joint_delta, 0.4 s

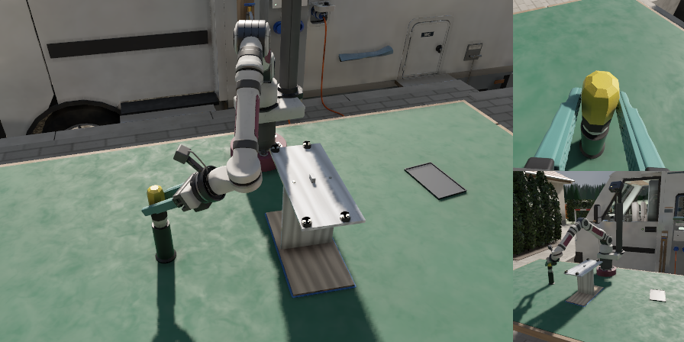R joints 19 52 80 -84 95 -74, 336 -323 153, -49 -69 -54, -81 58 0, 38. Camera 1079 -308 745, -78 22 -58, 27 96 0

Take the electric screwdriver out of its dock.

R500491500499506490462
